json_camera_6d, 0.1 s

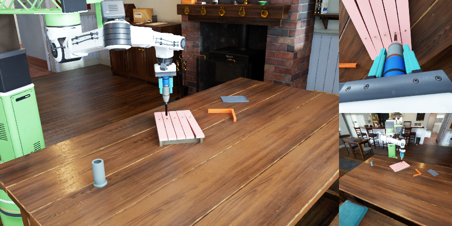R -17 -106 1499, 3 93 36, -99 7 -10, 35. Base. Camera 625, -3 -93 -36
{"arm": {"position": [-0.017, -0.106, 1.499], "rotation": [0.114, 0.357, -0.927, -0.993, 0.067, -0.097], "gripper": 0.035}, "base": [0.000, 0.000, 0.000]}

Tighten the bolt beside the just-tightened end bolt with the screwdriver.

{"arm": {"position": [-0.017, -0.103, 1.497], "rotation": [0.115, 0.360, -0.926, -0.993, 0.071, -0.095], "gripper": 0.000}, "base": [0.000, 0.000, 0.000]}
